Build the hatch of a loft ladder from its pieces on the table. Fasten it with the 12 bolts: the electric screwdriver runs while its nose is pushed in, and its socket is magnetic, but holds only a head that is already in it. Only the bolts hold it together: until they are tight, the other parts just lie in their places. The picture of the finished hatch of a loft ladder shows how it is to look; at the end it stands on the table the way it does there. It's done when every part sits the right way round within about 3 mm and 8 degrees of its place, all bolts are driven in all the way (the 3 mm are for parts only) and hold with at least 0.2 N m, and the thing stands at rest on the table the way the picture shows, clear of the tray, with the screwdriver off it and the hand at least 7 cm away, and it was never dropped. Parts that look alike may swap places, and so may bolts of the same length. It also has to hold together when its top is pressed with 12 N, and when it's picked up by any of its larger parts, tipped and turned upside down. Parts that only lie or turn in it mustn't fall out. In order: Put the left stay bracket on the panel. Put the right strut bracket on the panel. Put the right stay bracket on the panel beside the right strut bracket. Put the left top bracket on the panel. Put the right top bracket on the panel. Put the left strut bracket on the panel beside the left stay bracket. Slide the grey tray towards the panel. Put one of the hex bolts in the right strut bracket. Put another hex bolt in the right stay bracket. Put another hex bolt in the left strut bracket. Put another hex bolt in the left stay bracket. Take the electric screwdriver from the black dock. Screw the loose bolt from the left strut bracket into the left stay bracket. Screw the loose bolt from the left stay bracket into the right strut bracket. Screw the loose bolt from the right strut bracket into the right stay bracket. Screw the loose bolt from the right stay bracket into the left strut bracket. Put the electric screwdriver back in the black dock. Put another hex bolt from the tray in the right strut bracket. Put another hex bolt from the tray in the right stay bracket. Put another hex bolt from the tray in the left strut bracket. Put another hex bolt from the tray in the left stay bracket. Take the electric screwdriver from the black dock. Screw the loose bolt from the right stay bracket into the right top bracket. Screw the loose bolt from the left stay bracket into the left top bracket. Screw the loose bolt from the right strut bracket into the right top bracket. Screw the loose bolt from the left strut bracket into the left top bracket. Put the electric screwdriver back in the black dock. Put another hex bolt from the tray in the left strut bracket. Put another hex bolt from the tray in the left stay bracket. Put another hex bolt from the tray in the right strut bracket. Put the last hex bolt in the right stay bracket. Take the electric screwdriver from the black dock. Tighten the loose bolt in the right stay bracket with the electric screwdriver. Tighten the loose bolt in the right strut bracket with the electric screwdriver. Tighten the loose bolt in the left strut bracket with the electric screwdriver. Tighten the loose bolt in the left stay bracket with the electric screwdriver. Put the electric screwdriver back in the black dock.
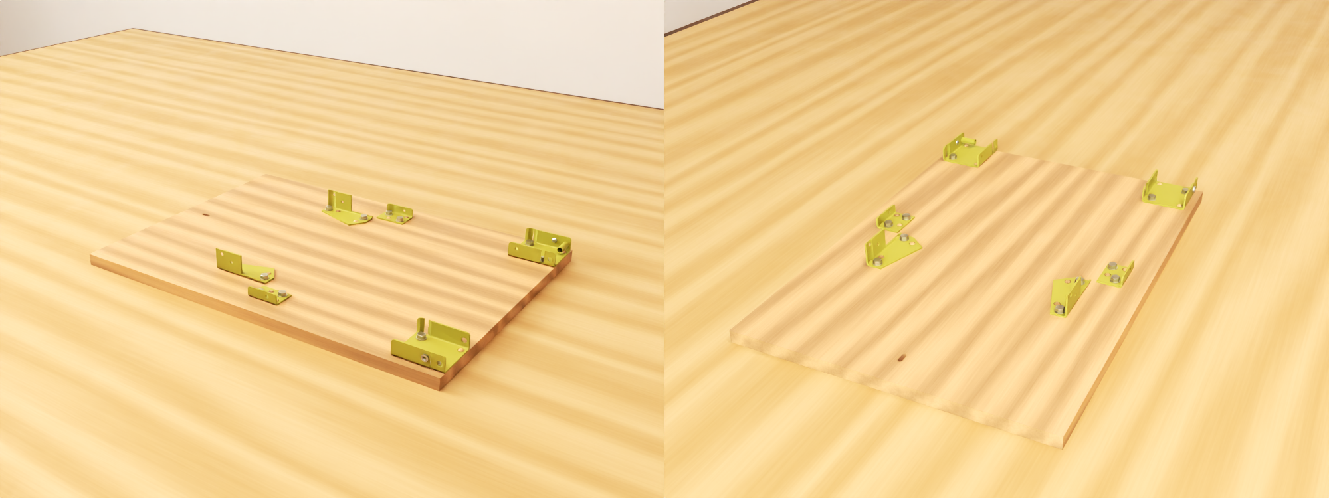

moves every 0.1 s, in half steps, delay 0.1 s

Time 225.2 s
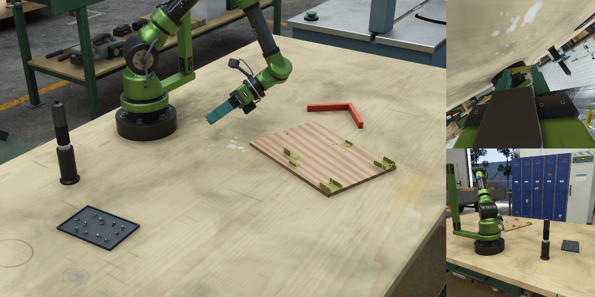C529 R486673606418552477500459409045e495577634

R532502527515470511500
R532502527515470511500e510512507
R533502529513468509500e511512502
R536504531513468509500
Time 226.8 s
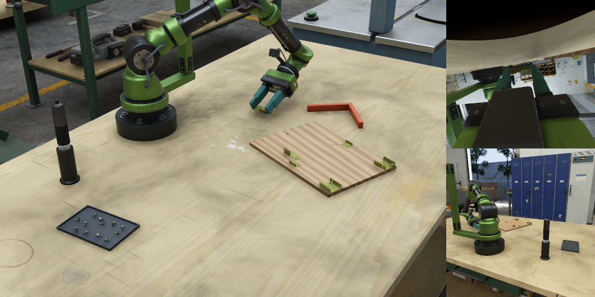C529 R520680636441544432575500434045e508600644

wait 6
R500504500
R500508503
R502512504
R501512501
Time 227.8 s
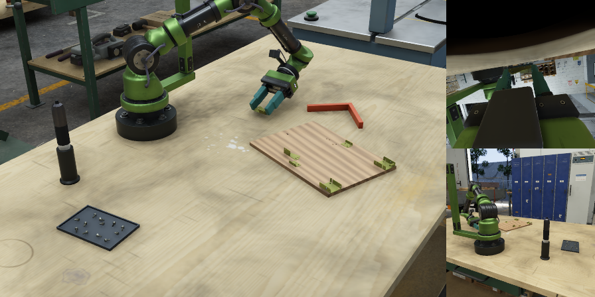C529 R520680636441544432575500434045e508600644

R500510500
R500508500
hold
hold
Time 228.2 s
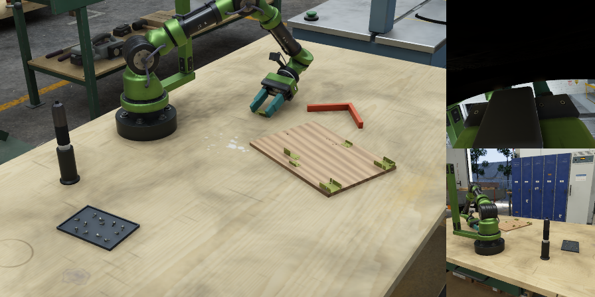C529 R521682636441544432575500434045e509602645

R500502500500500500500
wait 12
R500502500500500500514
R500502500500500500513
hold
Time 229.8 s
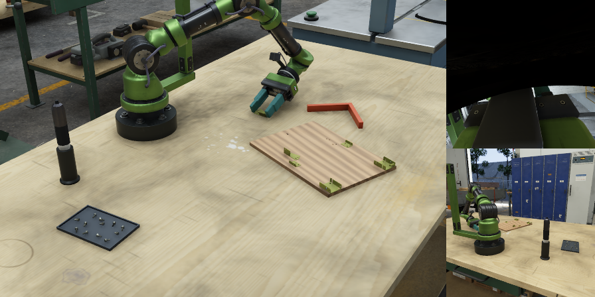C529 R521682636441543432575500434045e509602645

hold
R499502501
hold
R499498501
R499490501
R500482503503502497500
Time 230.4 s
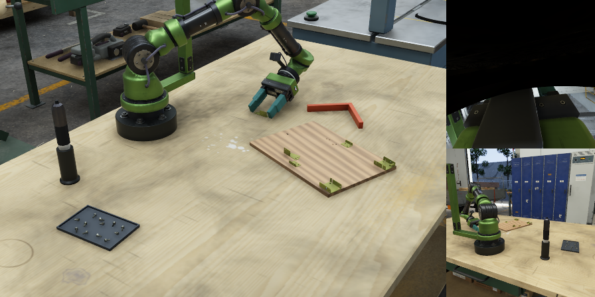C529 R521682636441543432575500434058e509602645

R501480501507512493500
R501482499511524488480
R503488497516536482500
R504494498520544475500
